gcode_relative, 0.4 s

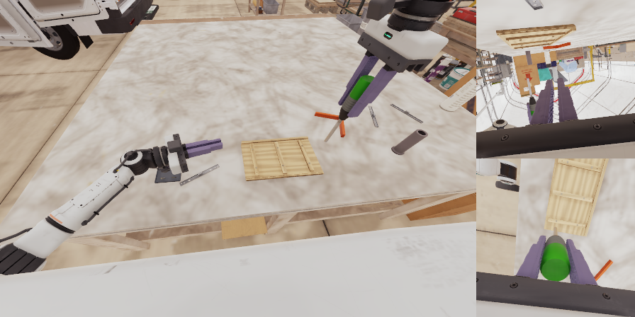R 452 -331 295, 0 2 -100, 100 3 0, 38. L 503 24 127, 27 -95 -12, 96 28 0, 9. Base. Camera 142 -8 556, 56 -6 -82, -11 -99 0

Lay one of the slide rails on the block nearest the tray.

T1 G91 G1 X0.0 Y0.0 Z0.0 A0.0 B0.0 C0.0 S27.9
T2 G91 G1 X-1.8 Y16.0 Z-7.4 A19.2 B5.5 C2.7 S48.6
